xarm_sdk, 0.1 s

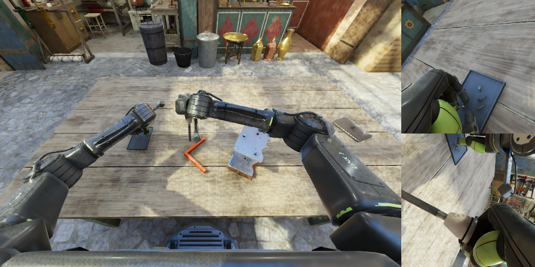R 585 39 170, 73 -33 -60, 27 94 -18, 0, tips 15 43 122, 21 49 125, 4 45 121, -12 47 122, -27 89 109. L 556 286 32, 0 0 -100, -53 -85 0, 4, tips 17 -33 106, 18 -61 108, 6 -43 74, -10 -40 66, -21 -39 60. Base. Head 0 50. Camera 101 1 581, 64 0 -77, 0 -100 0
right.set_servo_cartesian([584.9, 38.7, 169.5, -163.4, 51.2, 176.9])
right.set_gripper_position(0)
right.move_thumb(15.1, 43.1, 121.9)
right.move_index(21.0, 49.3, 125.2)
right.move_middle(4.1, 44.5, 121.3)
right.move_ring(-12.0, 47.2, 121.8)
right.move_little(-27.4, 89.1, 109.2)
left.set_servo_cartesian([556.3, 285.8, 32.0, 179.8, 0.0, -32.2])
left.set_gripper_position(37)
left.move_thumb(17.5, -32.7, 106.5)
left.move_index(18.4, -60.7, 108.3)
left.move_middle(5.8, -43.3, 73.9)
left.move_ring(-10.0, -40.2, 66.0)
left.move_little(-21.2, -39.1, 59.5)
base.move(0.0, 0.0, 0.0)
head.move(0.0, 50.0)

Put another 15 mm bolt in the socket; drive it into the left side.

right.set_servo_cartesian([583.0, 38.3, 170.8, -164.6, 51.4, 176.0])
right.move_thumb(19.6, 64.5, 112.7)
right.move_index(18.2, 22.5, 110.3)
right.move_middle(4.3, 43.4, 120.6)
right.move_ring(-12.0, 47.4, 121.9)
right.move_little(-27.2, 89.2, 109.5)
left.set_servo_cartesian([556.2, 285.8, 32.1, 179.9, 0.0, -32.2])
left.move_thumb(17.5, -32.9, 106.9)
left.move_index(18.3, -60.7, 108.2)
left.move_middle(5.7, -43.3, 74.0)
left.move_ring(-10.0, -40.2, 65.7)
left.move_little(-20.9, -39.4, 60.1)
base.move(0.0, 0.1, 0.0)
